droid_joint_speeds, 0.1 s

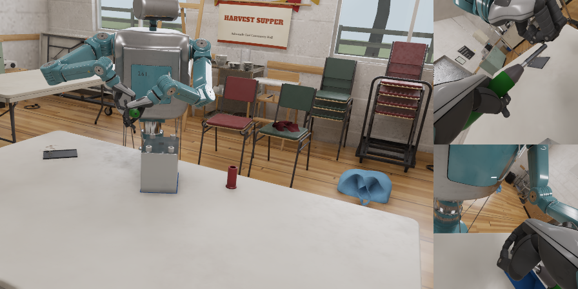R joints 64 42 -63 117 92 -77 -37, 358 -97 993, 1 -5 -100, -24 97 -5, 0, tips 18 38 106, 19 51 108, 7 44 69. L joints 55 5 -40 75 66 -75 -47, 519 -50 976, 8 -18 -98, -4 98 -19, 0, tips 18 -62 117, 22 -68 124, 5 -38 120. Torso joints 350. Base. Camera 2086 132 1459, -94 10 -33, 9 99 7

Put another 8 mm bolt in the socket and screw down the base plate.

[0.20, -0.18, -0.17, 0.07, -0.28, -0.28, 0.47, 1.00, 0.000, 0.000, 0.000, 0.000, 0.000, 0.000, 0.000, 0.000, 0.000, 0.05, -0.07, -0.02, -0.09, -0.02, 0.02, 0.00, 1.00, 0.000, 0.000, 0.000, 0.000, 0.000, 0.000, 0.000, 0.000, 0.000, 0.000, 0.000, 0.000, 0.00]
